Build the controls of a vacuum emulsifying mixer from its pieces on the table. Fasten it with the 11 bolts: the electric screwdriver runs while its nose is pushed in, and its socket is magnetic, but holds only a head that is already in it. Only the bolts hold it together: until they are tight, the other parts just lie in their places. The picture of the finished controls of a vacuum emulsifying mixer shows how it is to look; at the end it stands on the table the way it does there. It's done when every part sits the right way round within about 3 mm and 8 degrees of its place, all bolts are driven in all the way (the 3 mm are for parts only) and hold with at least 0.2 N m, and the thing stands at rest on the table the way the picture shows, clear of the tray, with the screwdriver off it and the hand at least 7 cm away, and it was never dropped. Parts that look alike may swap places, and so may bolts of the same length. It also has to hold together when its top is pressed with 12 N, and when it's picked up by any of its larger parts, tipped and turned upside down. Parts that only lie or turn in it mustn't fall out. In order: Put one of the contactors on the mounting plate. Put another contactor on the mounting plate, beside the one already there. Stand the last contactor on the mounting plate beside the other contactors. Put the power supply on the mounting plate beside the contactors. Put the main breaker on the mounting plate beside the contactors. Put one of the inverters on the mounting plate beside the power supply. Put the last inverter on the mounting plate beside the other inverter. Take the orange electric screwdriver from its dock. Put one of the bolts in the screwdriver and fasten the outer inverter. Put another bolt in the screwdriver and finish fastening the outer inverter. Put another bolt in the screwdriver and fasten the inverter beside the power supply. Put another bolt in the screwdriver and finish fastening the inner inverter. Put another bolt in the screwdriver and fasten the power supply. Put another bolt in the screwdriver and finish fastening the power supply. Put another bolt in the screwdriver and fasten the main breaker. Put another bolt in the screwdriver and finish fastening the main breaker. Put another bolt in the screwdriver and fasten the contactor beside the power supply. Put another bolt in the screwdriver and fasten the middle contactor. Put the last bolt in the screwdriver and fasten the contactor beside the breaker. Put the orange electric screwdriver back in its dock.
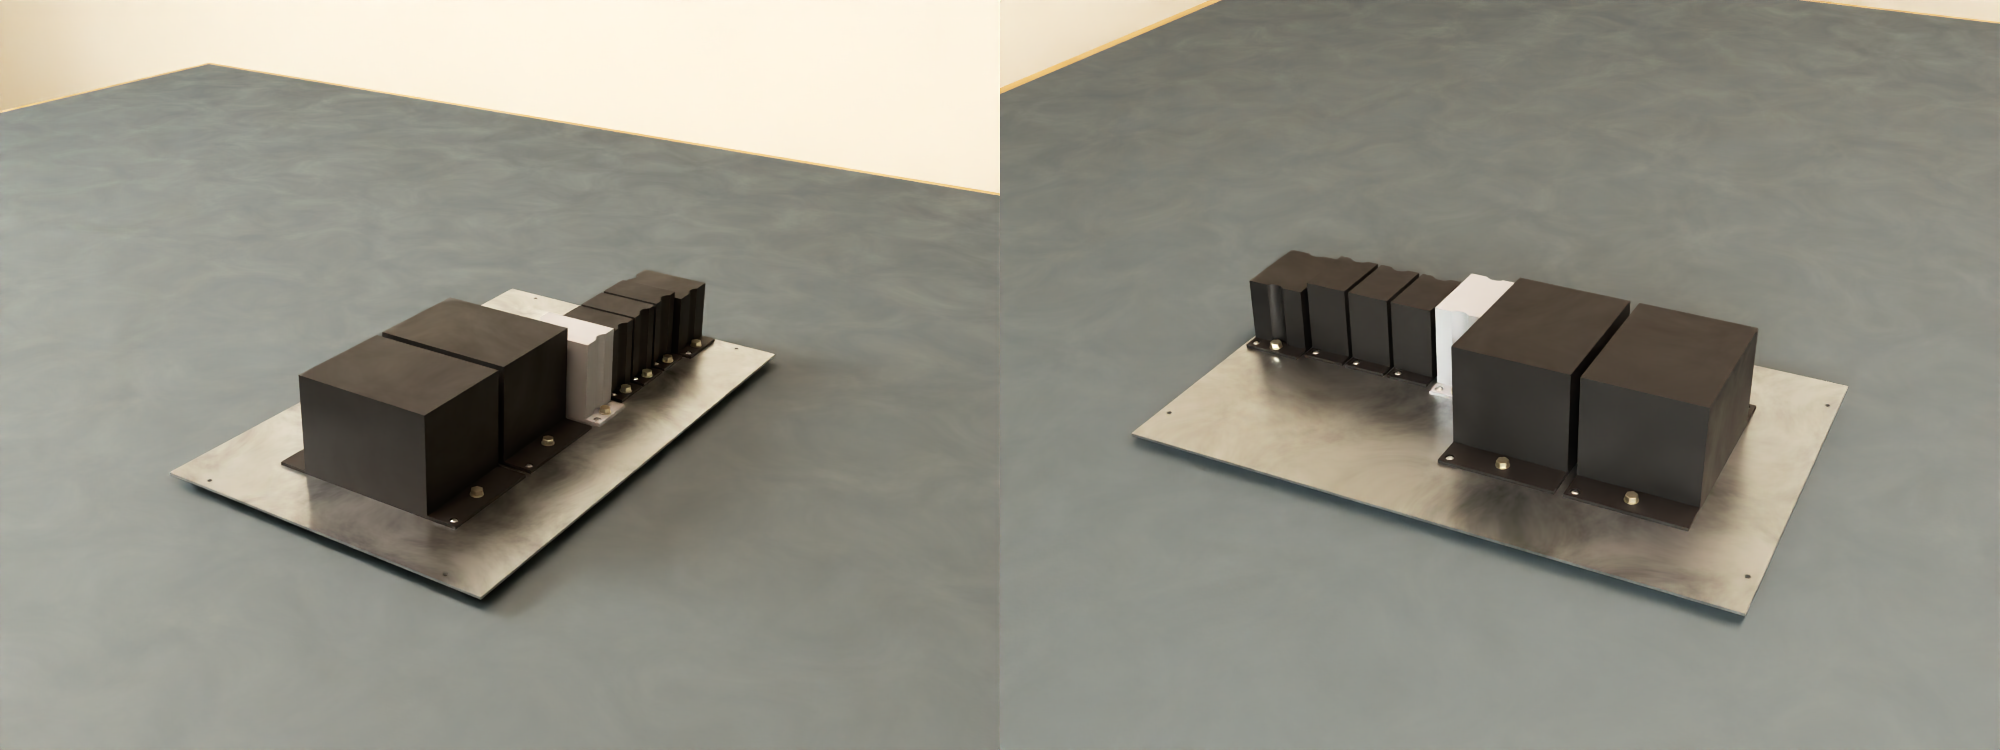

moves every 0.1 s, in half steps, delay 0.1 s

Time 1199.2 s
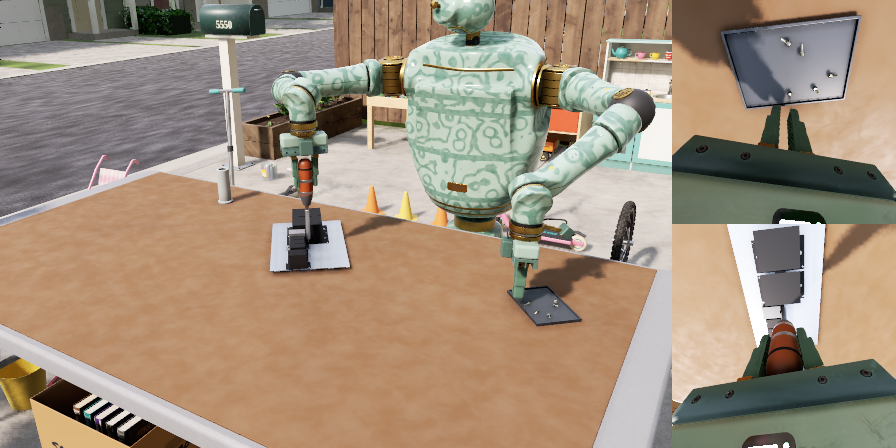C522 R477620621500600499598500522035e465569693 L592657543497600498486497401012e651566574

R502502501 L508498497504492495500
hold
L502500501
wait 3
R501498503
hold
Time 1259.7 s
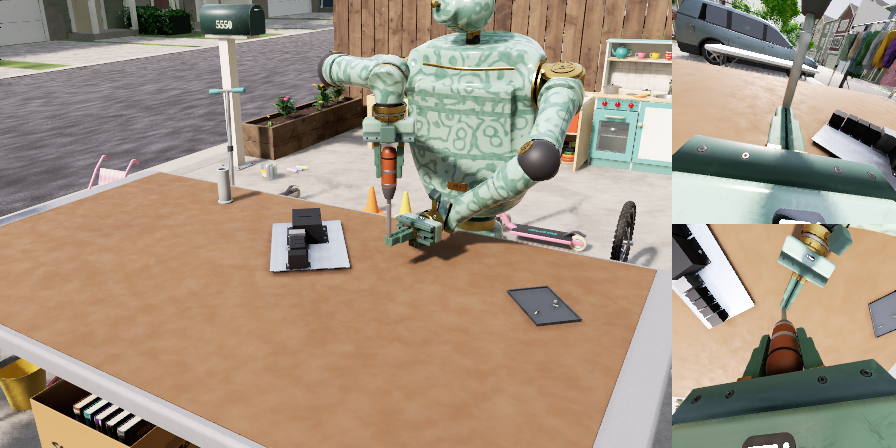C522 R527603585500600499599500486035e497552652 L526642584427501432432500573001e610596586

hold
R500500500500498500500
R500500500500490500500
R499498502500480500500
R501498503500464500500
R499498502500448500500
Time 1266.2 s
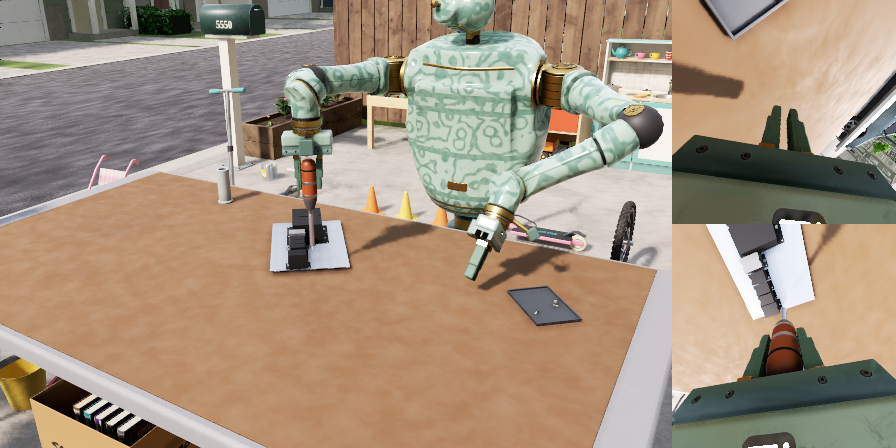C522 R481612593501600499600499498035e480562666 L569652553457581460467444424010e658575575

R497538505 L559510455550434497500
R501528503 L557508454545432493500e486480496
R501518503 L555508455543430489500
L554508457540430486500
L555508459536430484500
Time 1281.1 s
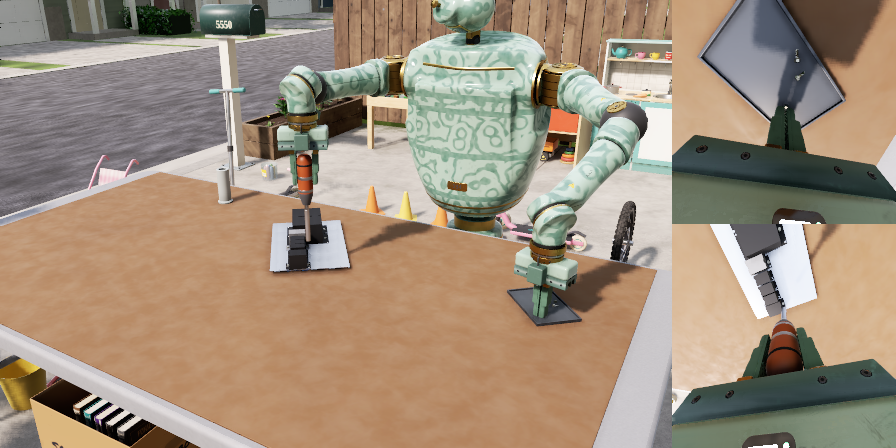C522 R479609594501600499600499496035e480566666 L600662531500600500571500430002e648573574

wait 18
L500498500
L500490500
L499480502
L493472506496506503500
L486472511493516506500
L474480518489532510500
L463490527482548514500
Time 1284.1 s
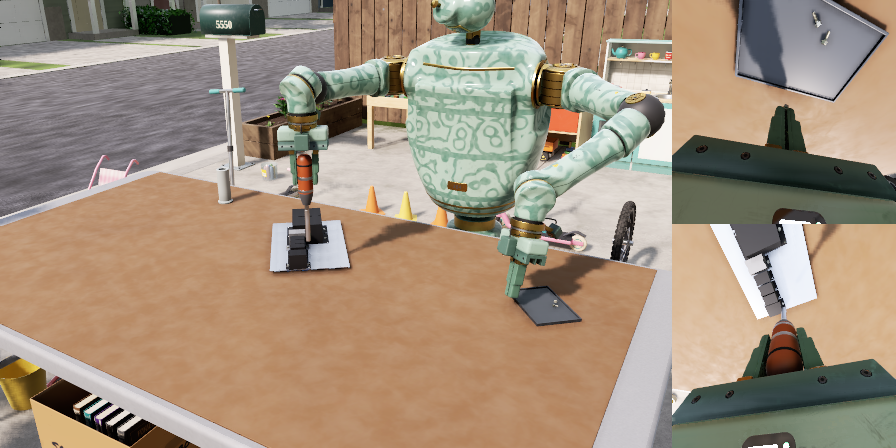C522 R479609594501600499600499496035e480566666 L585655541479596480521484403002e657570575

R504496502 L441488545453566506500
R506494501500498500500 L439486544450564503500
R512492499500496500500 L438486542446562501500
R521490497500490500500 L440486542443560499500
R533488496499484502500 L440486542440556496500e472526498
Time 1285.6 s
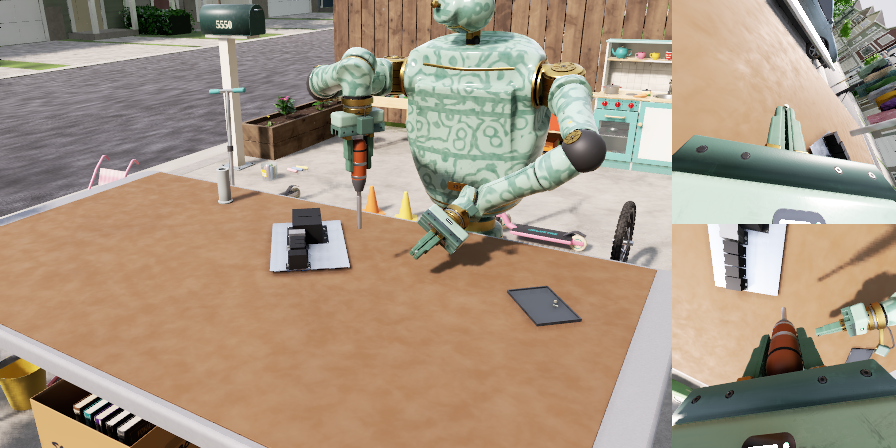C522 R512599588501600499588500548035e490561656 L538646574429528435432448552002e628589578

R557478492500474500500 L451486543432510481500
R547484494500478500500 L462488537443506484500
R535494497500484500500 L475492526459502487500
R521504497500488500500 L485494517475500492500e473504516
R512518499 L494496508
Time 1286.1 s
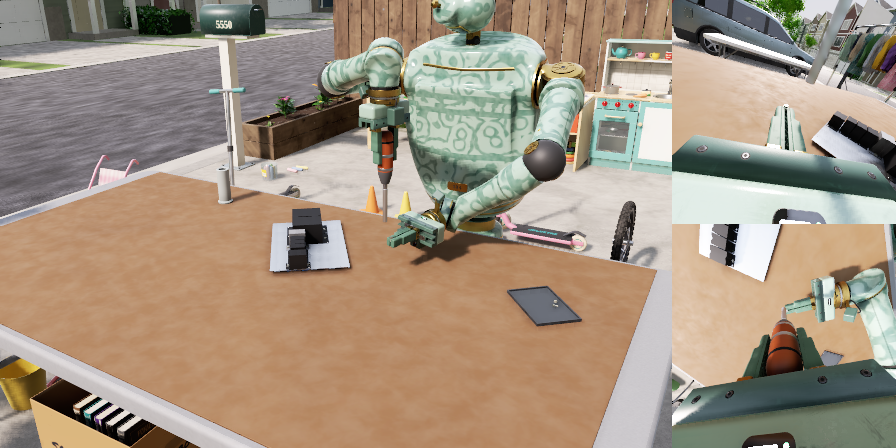C522 R525595586501600499575500566035e497559651 L527642583426503433432495574002e611596585

R506524501
R502520501 L502500501500500500500
R501512498
hold
L500498500
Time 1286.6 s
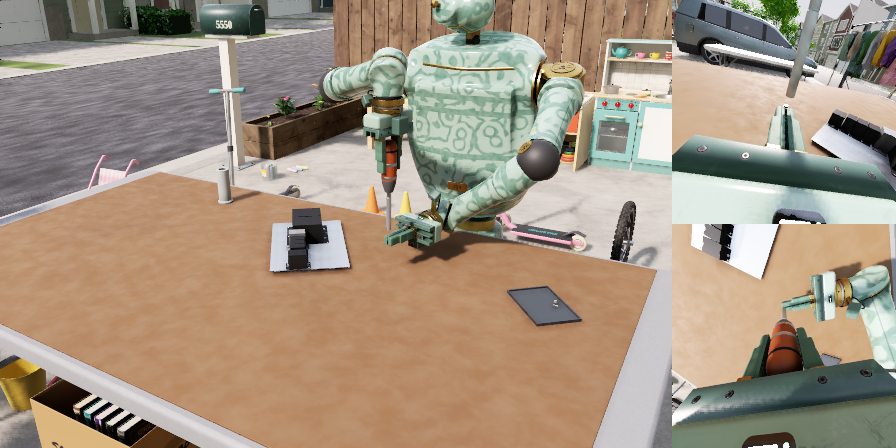C522 R526600586501600499574500568035e498562650 L526642584426500432432500574002e609596586

hold
hold
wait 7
R501498503
R501504503
R501508503
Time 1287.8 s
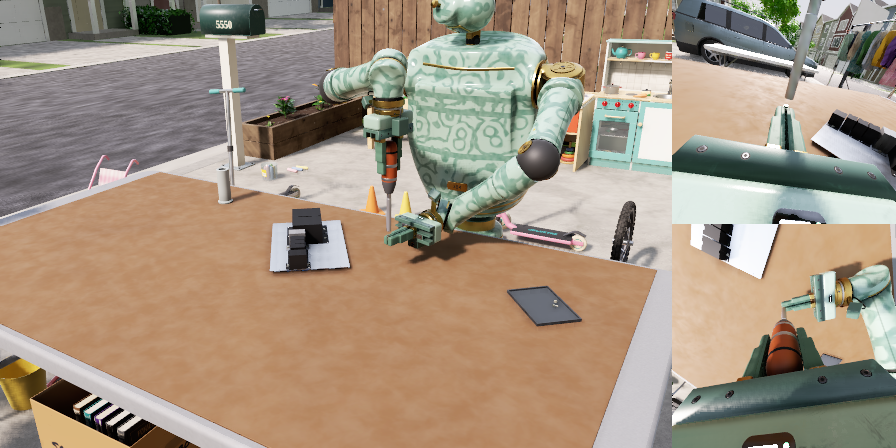C522 R526600586501600499574500568035e498563650 L526642584426501432432500574002e609595586

R502508501
R500506500
R502504501
R500502500
hold
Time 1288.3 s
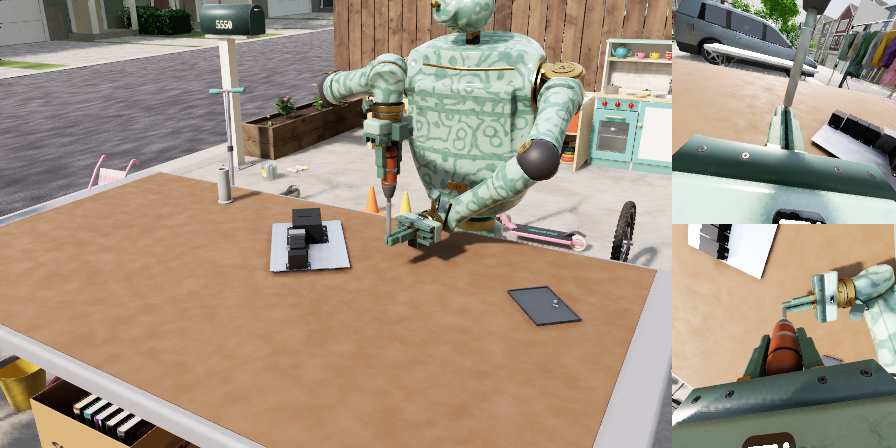C522 R526603585501600499574500568035e498564650 L526642584426501432432500574002e609595586

R498500499
R499498502
R500498504
R502498505
R505498503
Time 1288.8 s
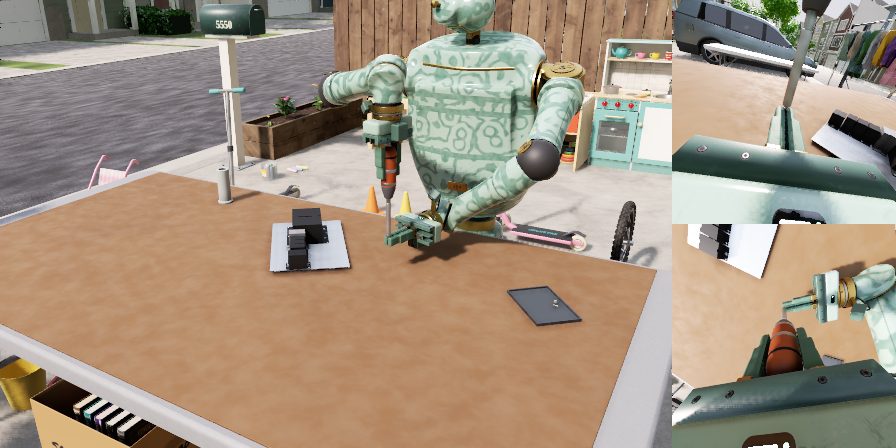C522 R526603585501600499574500568035e497565651 L526642584426501433433500574002e609595586

R504498500
R504498497
R500500500501508498500
R499500502499520497500e497506501
R498500504498540499500
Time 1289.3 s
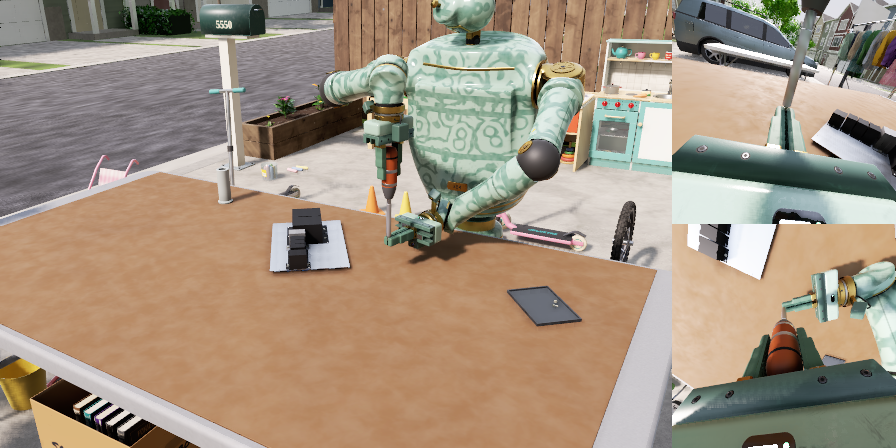C522 R526603585501600499576500565035e498564650 L526642584426501432432500574002e609596586

R501500503500558500500
R502500501500572500500
R502502501500580500500 L502496501
R502502501500582500500
R504500502500582500500
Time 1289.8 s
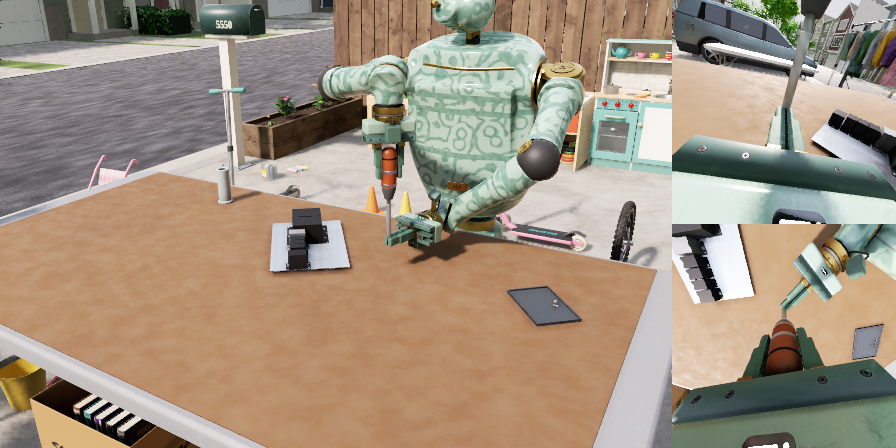C522 R526604585500600499599500511035e497561651 L526642584426501432432500574001e609595586

R504500502500584500500
R503500504500584500500
R501500503498584499500
R501500503500582500500
R502500501500574500500
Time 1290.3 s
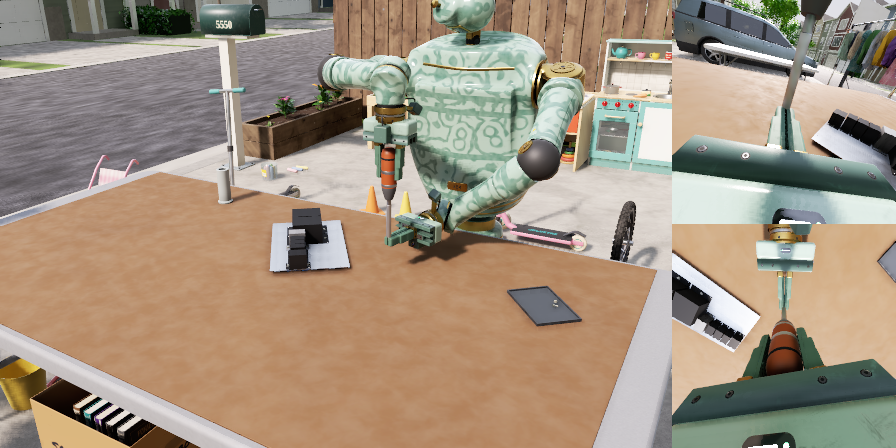C522 R527604585499600499580500440035e497554652 L526642584426501432432500574001e610595586

R502500501500558500500
R502500501500526500500
R502498501500492500500
R501500503500456500500
R501500503500432500500e492530498
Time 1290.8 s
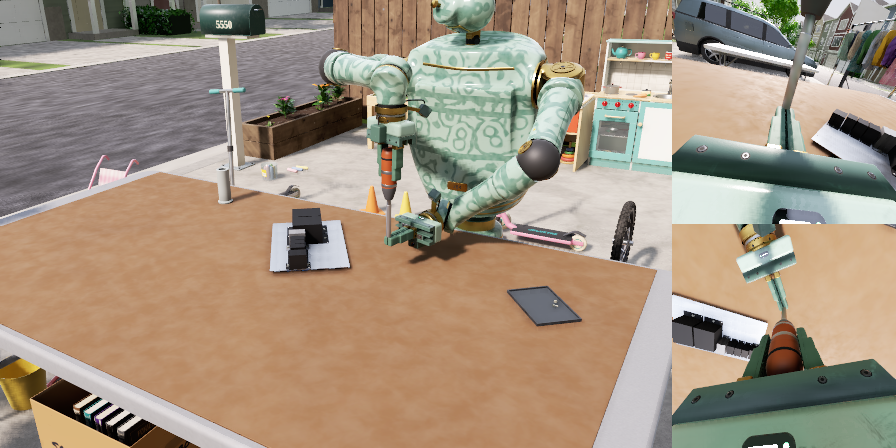C522 R527604585499600499562500422035e498551652 L526642584426501432432500574001e609595586

R501500503500420500500
R499500502501418498500
R499498502501424498500
R499498502500440500500
R499500502500466500500
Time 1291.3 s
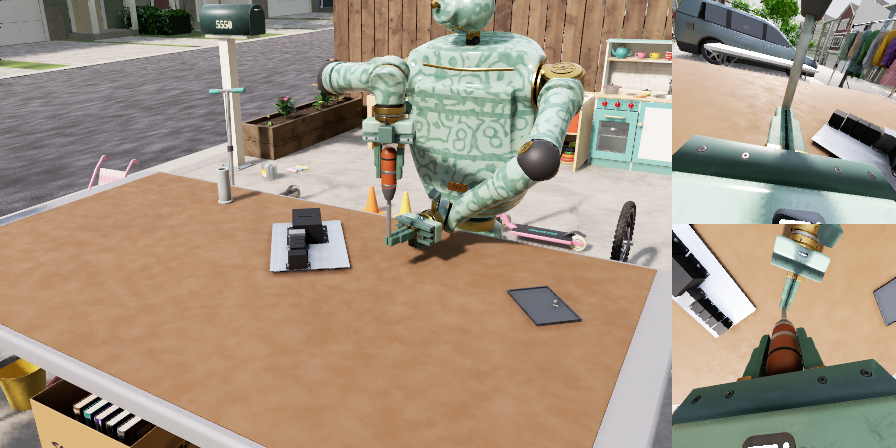C522 R527604585500600498598500478035e497557652 L526642584426501432432500574001e610596586

hold
R502498501
hold
hold
R501498503500498500500
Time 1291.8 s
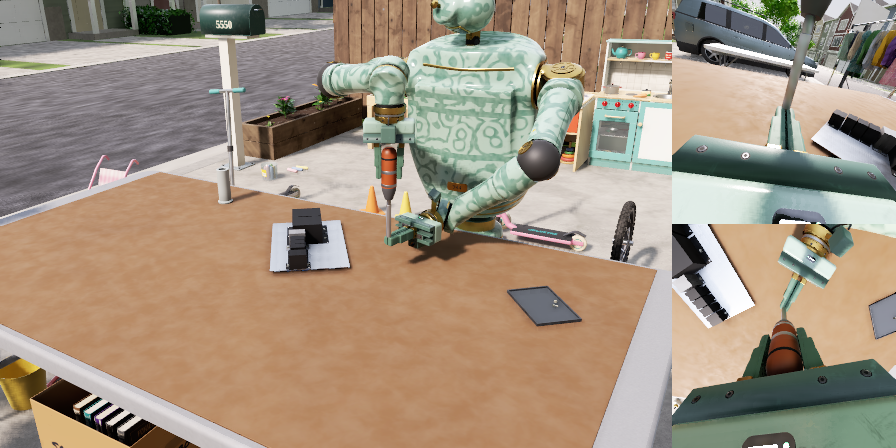C522 R527604585500600499599500487035e497559651 L526642584426501432432500574001e609596586

R499498502500488500500
R500498500500476500500
R500498500500458500500
R502498501500444500500
R501498503500438500500
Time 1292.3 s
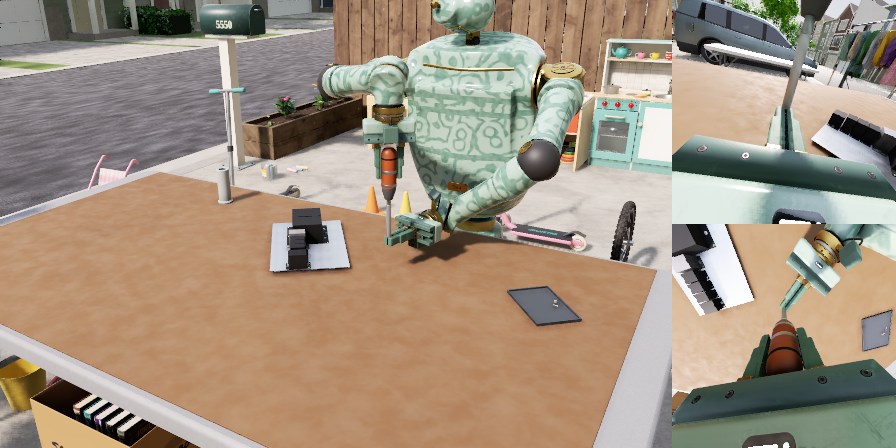C522 R526604585500600499599500510035e497560651 L526642584426501432432500574002e609596586

R501498503500442500500
R502498501500456500500
R502498501500472500500
hold
hold
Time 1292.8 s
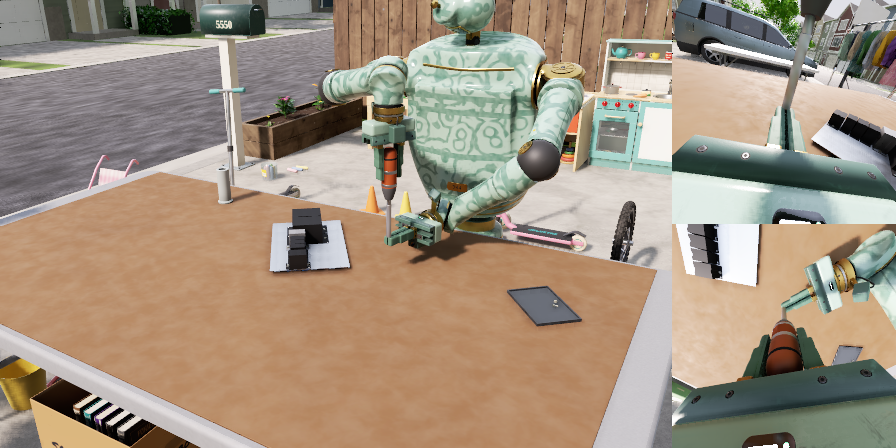C522 R526604585501600499588500548035e497563651 L526642584426501432432500574002e610596586

hold
hold
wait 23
L499498502500500500515
R502498501 L499498502500500500507
hold
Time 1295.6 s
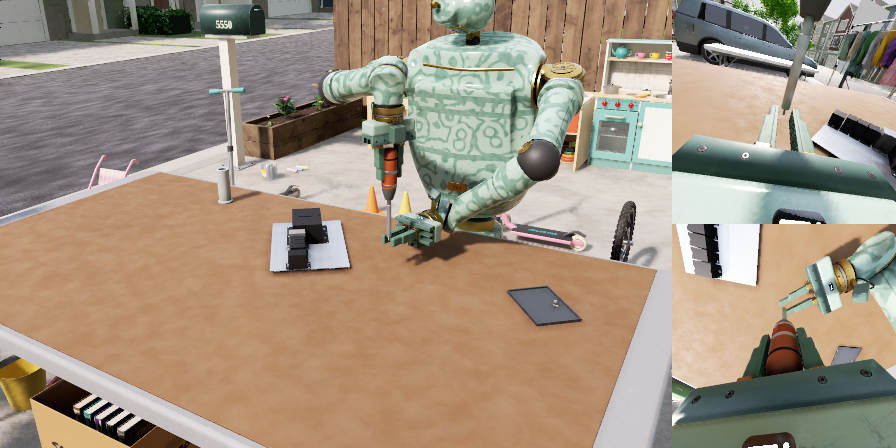C522 R526604585501600499588500548035e497563651 L526642584426501432432500574017e609596586

R502498501
R502494501 L505498504
R502488501 L509500509
R499476502 L518500513
R496464503 L529502518502502496500
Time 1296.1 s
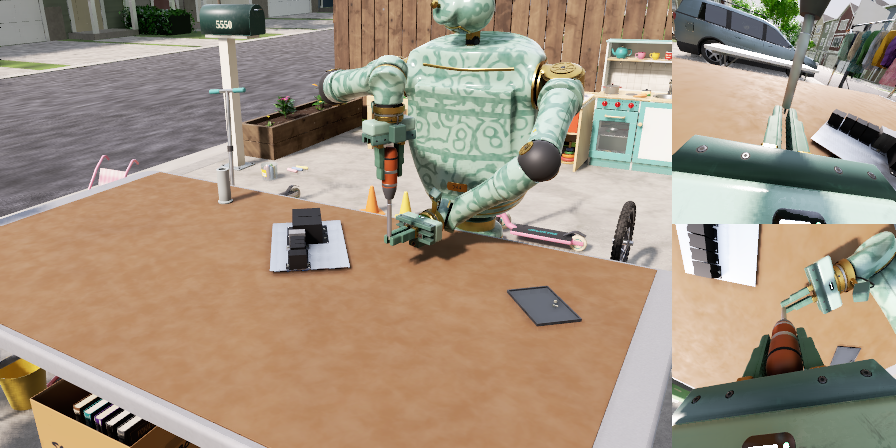C522 R527603585501600500588499548035e498563650 L527642585426501432432500574007e610596586

R488464507 L537504511504500491500
R473478514500502500500 L546510491508500484500
R455494521500506500500 L556512471514500476504e564472468
R435506529500508500500 L568514455519502465500e591462461
R425510537500510500500 L580514447521502459500e609452461
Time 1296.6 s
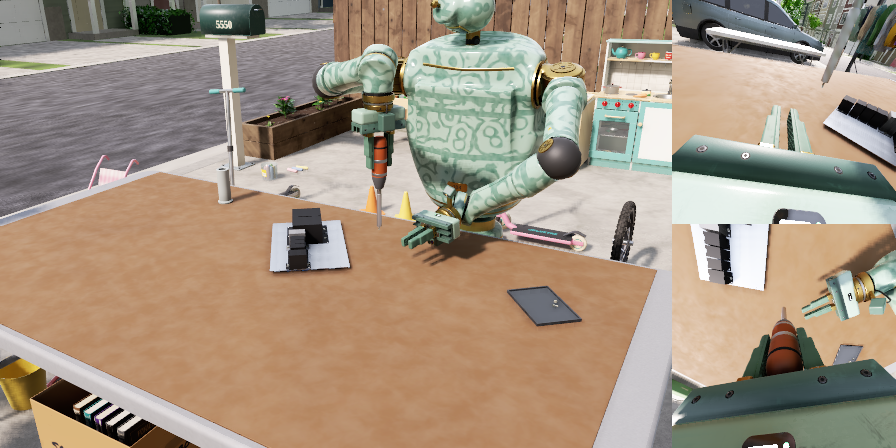C522 R519598588501600499589500545035e494559653 L538644583427517433433503574011e619593581

R418516543500512500500 L588514444525504457500e615442468
R411518542500512500500e447524550 L590514445526506455500e616440480
R410518541500512500500 L590516445527506453500e605436488
R408514540502512501500 L590518445528506456500e594438498
R410512541502512501500 L593518444528508456500e586444505
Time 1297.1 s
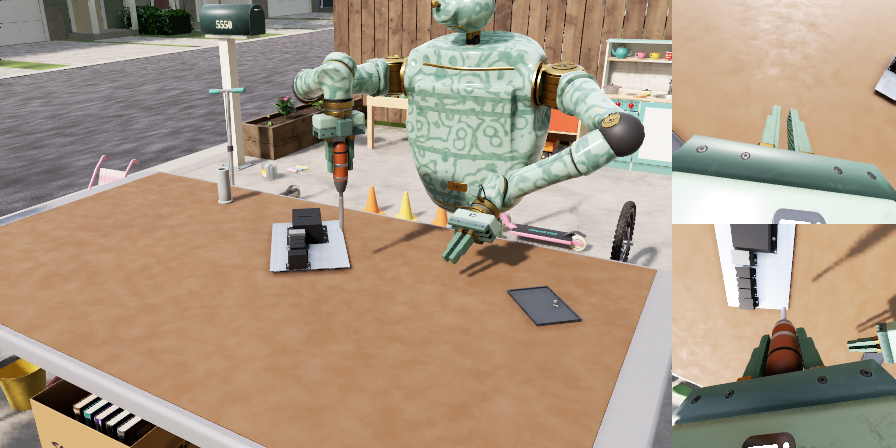C522 R497603598501600498593500536035e480565666 L561649569440558445439512579011e648579575

R410512541500512500500 L595516443528508456500e574450511
R411516542500512500500 L595514445529508456500e558456512
R415514539500512500500 L595512445529510456500e545464512
R425516537500510500500 L596514446530510455500e533478509
R437516530500508500500 L599514445531510457500e521494508
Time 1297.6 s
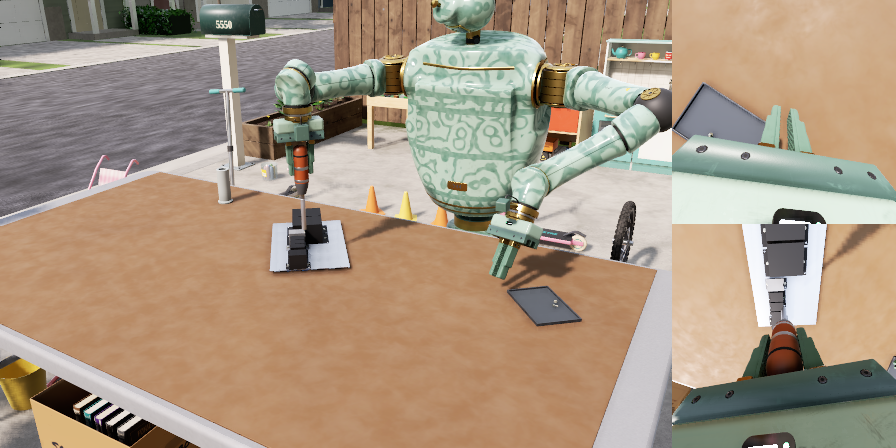C522 R474607609501600499597499526035e471569679 L586653555464588468451512586011e666567577

R454524522500506500500 L597514449533512458500
R471534515 L593512453531512462500e493502497
R487548509 L578510462527510466500e486514493
R497546501 L561508469522508473500
R502532501 L543504480516506481500
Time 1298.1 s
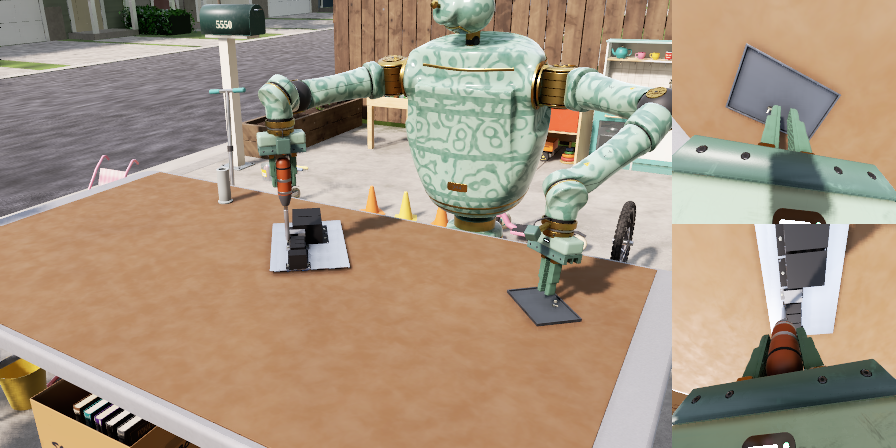C522 R465617613501600499597499522035e468575685 L608656543492600495462502592011e669567578

R502518501 L527502490508502488500
R502506501
R502500501
hold
L502500501
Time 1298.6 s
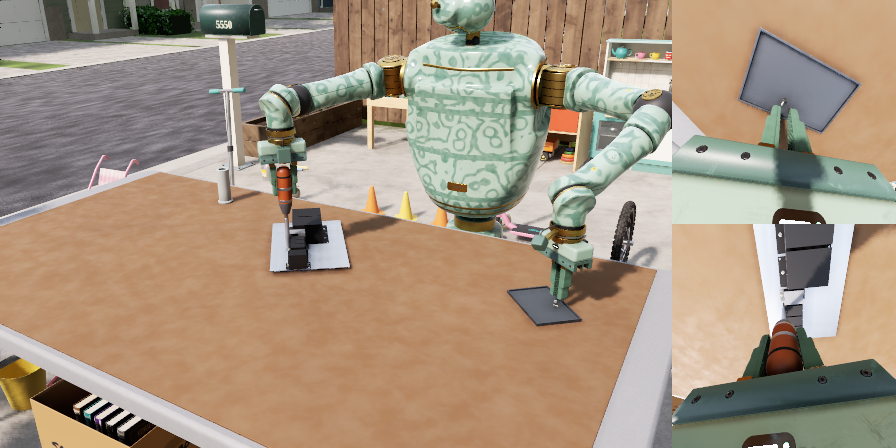C522 R465621613501600498597499522035e469578685 L613656541499600500463500593011e666568577

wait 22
R504496502
R505498503
R504500502
R502504501
R502504501500502500500
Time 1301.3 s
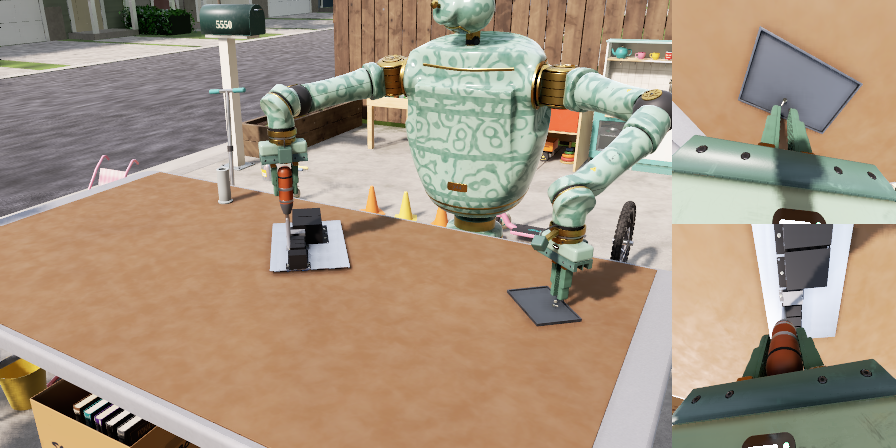C522 R465621613501600498597500523035e469578685 L613657541500600500463500593011e666568577

R502504501
R501502503
R501502503
R502500501
R503500499
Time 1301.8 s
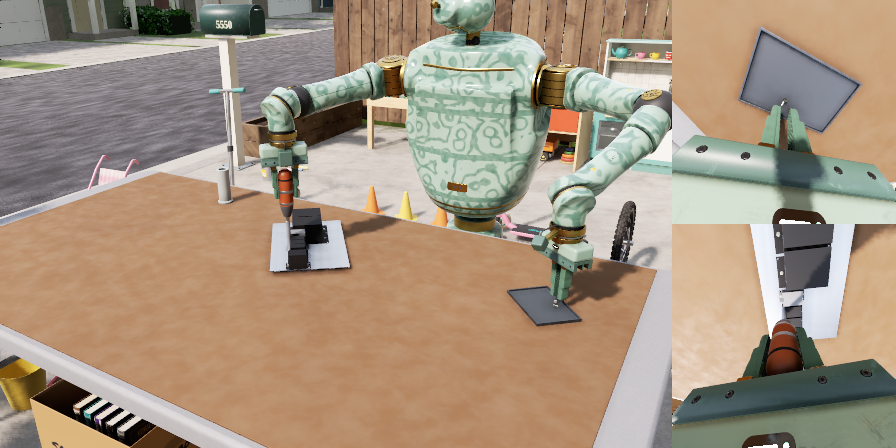C522 R465623613501600498598500522035e469579685 L613657541500600500463500593011e666568577

R501500498
hold
R499498502
R498500504
R500500504
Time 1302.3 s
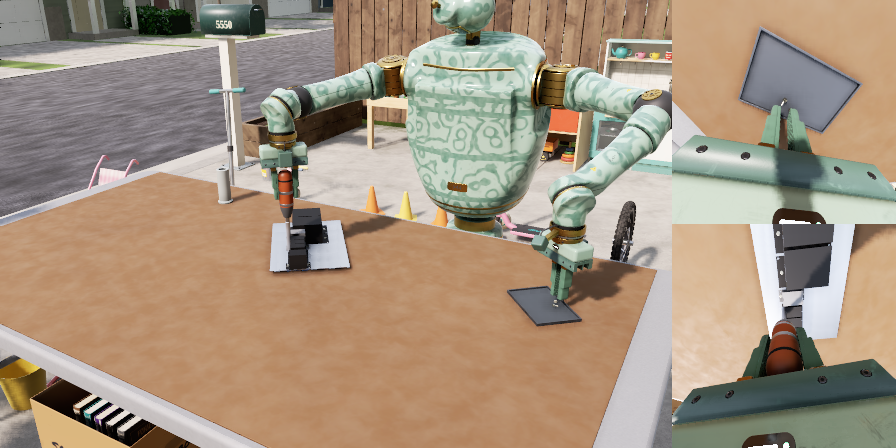C522 R465624612501600499598499522035e469579685 L613657541500600500463500593011e666568577

hold
R501498503
R502498501
hold
hold
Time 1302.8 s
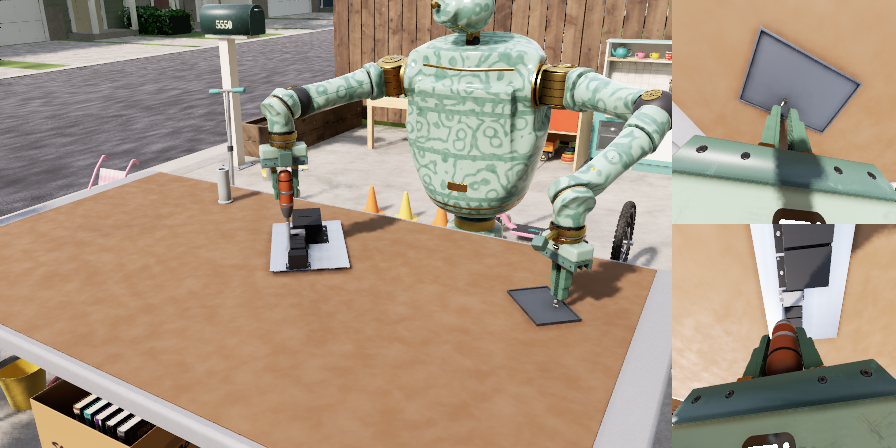C522 R465624613501600498598500522035e469579686 L613657541500600500463500593011e666568577

hold
hold
Re497480501
hold
R499504502
R499510502
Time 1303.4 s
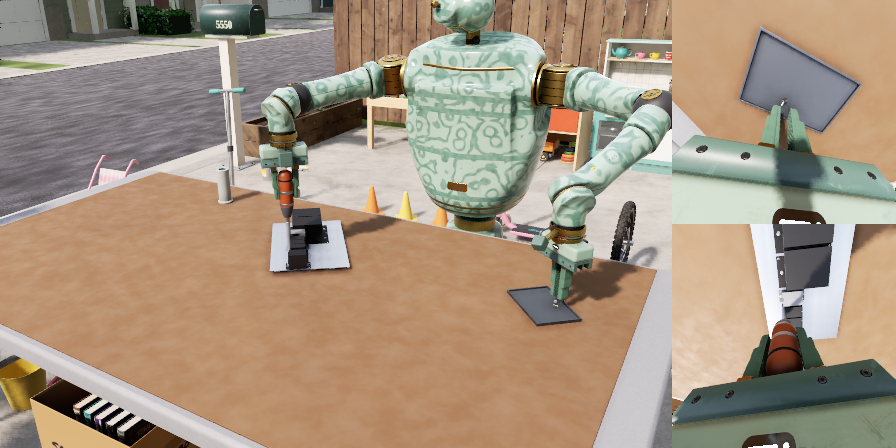C522 R465624613501600498598500522035e468577686 L613657541500600500463500593011e666568577

R500512500
R502510501
hold
hold
R499508502
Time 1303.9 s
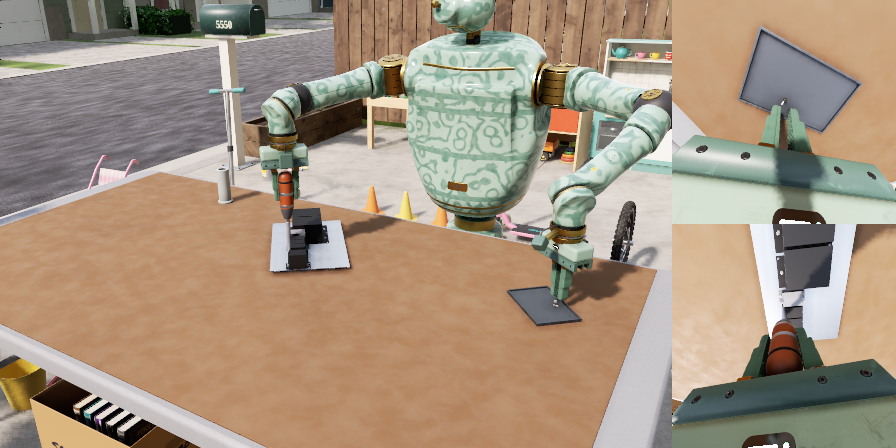C522 R465625613500600498598500522035e468577686 L613657541500600500463500593011e666568577

hold
hold
R501508503
hold
hold
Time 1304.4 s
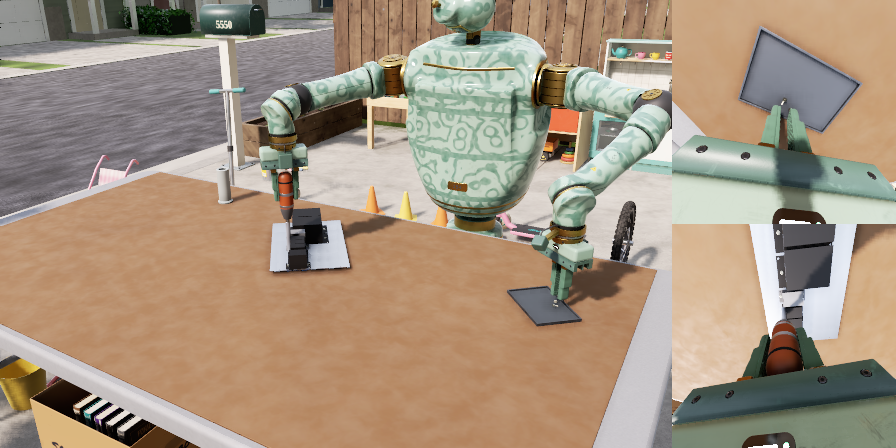C522 R465625613501600498598500522035e468577686 L613657541500600500463500593011e666568577

R500508500
R500510500
hold
R501508503
hold
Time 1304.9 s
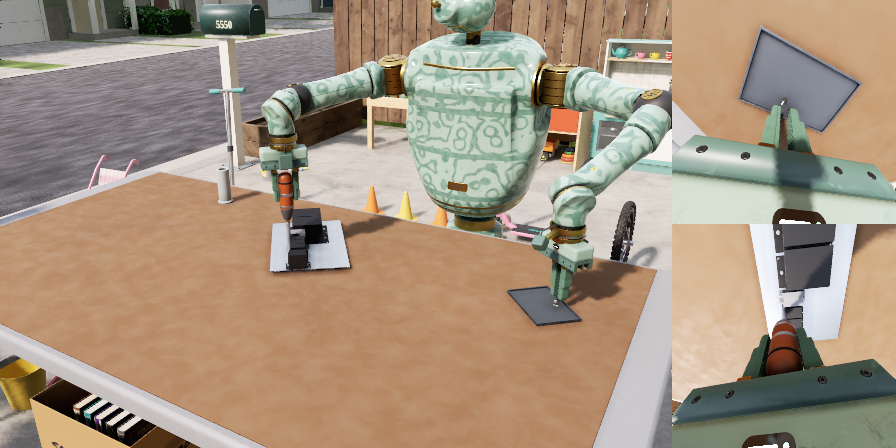C522 R465625613501600498598500522035e468577685 L613657541499600500463500593011e666568577

hold
hold
R499510502
hold
hold
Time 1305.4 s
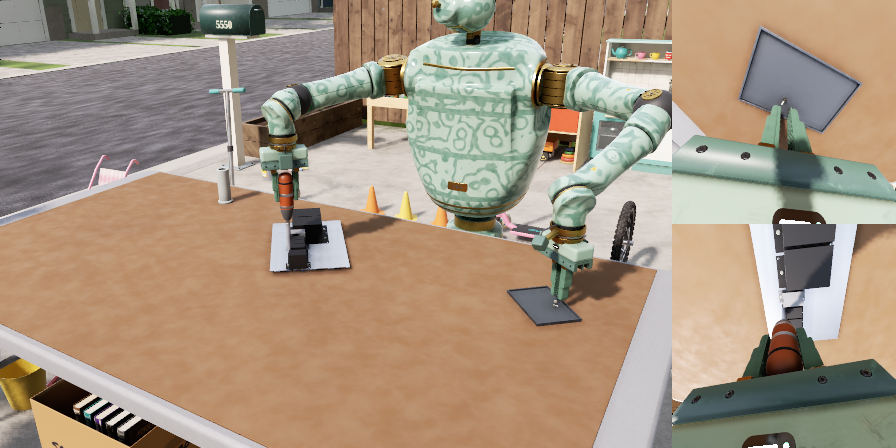C522 R465625613501600498598500522035e468578686 L613657541499600500463500593011e666568577

R502508501
hold
R501508503
hold
R499510502
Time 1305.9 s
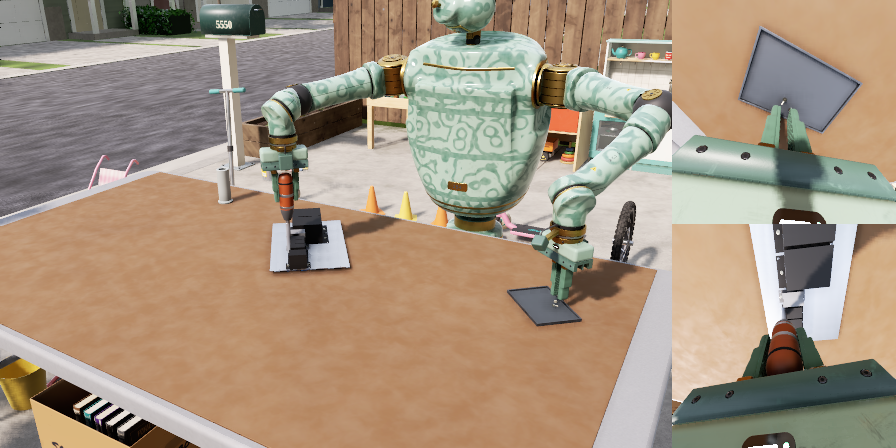C522 R465625613500600498598500522035e468578686 L613657541499600500463500593011e666568577

hold
hold
hold
hold
hold
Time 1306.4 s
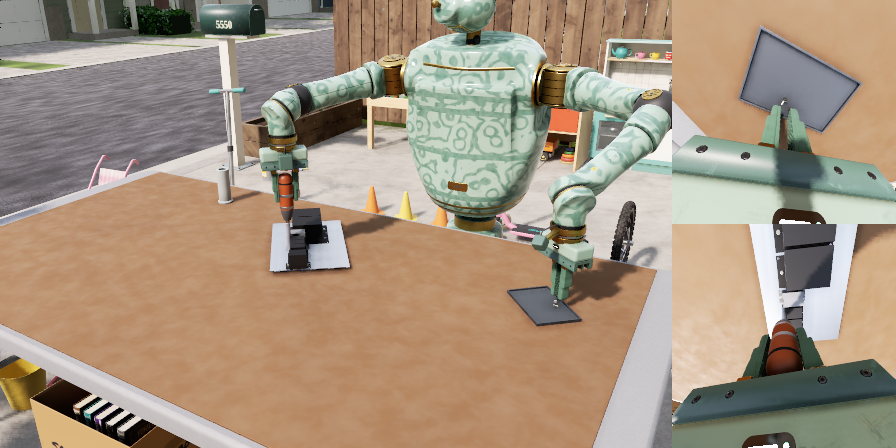C522 R465625613501600498598500522035e468578686 L613657541499600500463500593011e666568577

hold
hold
Re499494502
hold
hold
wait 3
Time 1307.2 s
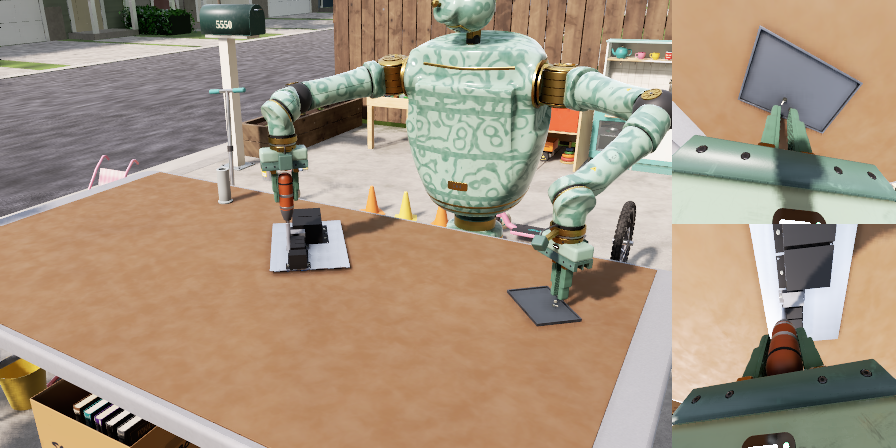C522 R465625613501600498598500522035e468576686 L613657541499600500463500593011e666568577

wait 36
R501508503
R501504503 L495504497
R501496503 L490510493
R499490502 L486516491501500498500
R499484502 L484518492
R499476502 L487518494
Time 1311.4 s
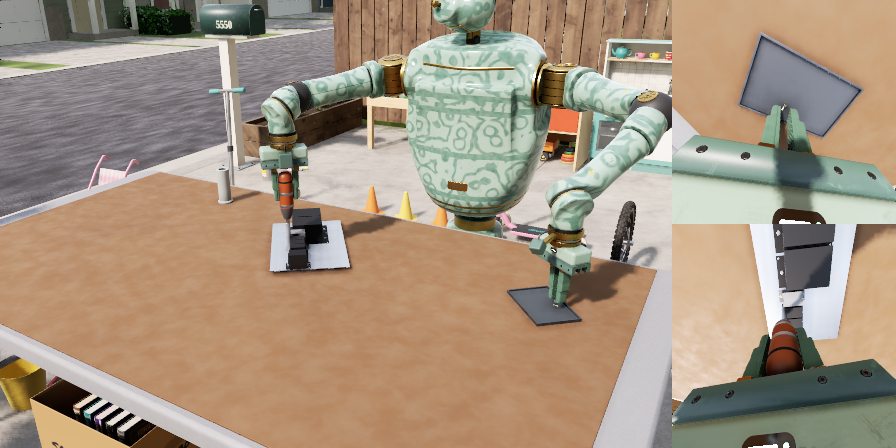C522 R465624613501600498598500522035e468576686 L611659539500600500463500593011e663569576

R497466501 L495516497
R500464500 L502510501
R498460499 L502504501500500500495
R498450499
R497444501
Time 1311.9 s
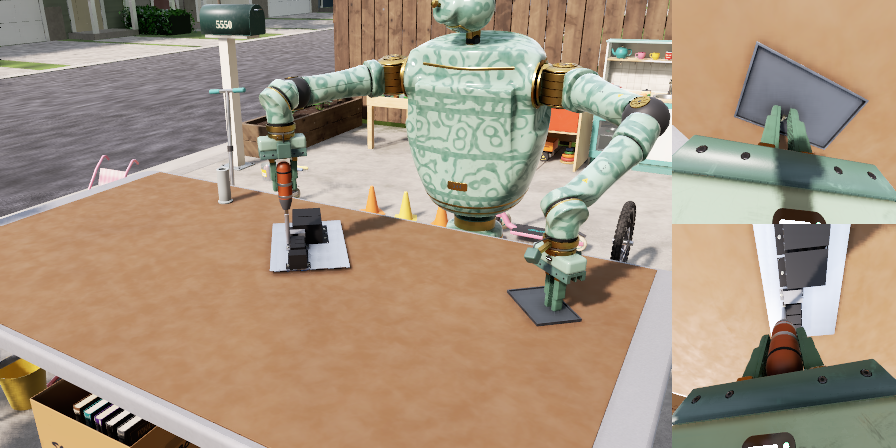C522 R465617613501600498598499522035e468572685 L609662538500600501463500593011e660571576

R499452502 L502500496
R500468500 L501500489
R500484500 L500500482
L500500482
L501500489
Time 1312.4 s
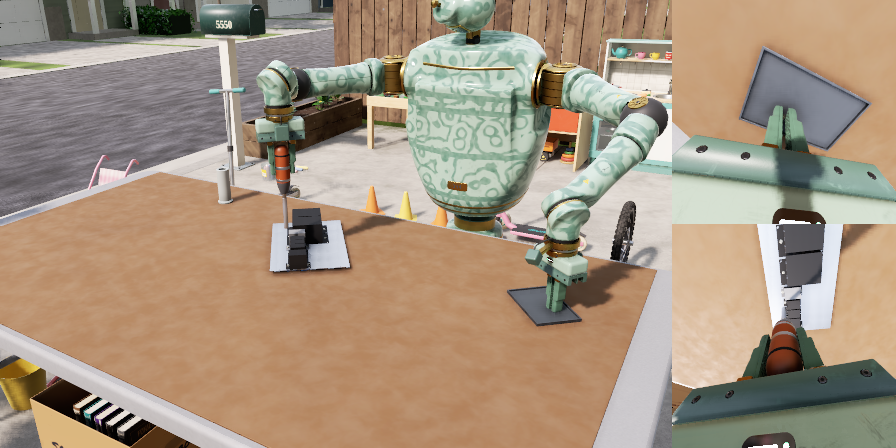C522 R464608612501600498598499522035e468566684 L609662536500600501463500593006e659572575

L500500496497500501508
hold
L502498501500500500500
L507498503
R502496501 L514498507
